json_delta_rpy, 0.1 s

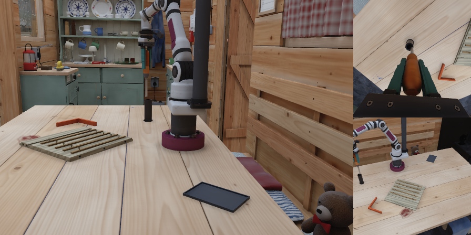R 132 -408 1041, 0 -1 -100, 66 75 0, 30. Camera 188 1221 1149, -13 -97 -22, -99 12 2

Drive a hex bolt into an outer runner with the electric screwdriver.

{"arm": {"position": {"x": 13.1, "y": 12.1, "z": 2.6}, "grip": 0.00}}
